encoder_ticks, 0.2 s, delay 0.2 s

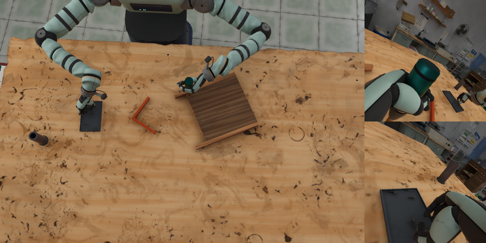R joints 82 68 -56 108 86 -116 151, 634 -270 24, 16 13 -98, 60 -80 -1, 5, tips 15 27 91, 15 52 91, 5 36 62. L joints 42 74 -10 122 -86 38 -124, 534 146 166, -12 -97 -22, -99 9 13, 0, tips 12 -44 99, 18 -41 102, 4 -32 97. Torso joints 82. Base. Camera 1035 175 1466, -25 -1 -97, -5 100 1
2986,2825,1405,3275,3021,731,3762,5,15,27,91,15,52,91,5,36,62,2525,2894,1936,3435,1075,2481,638,0,12,-44,99,18,-41,102,4,-32,97,82,0,0,2048

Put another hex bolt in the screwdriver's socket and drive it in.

2978,2789,1381,3248,2993,716,3817,5,15,27,91,15,52,91,5,36,62,2749,2907,1756,3367,983,2630,755,0,16,-59,90,17,-31,98,4,-33,98,82,0,0,2048
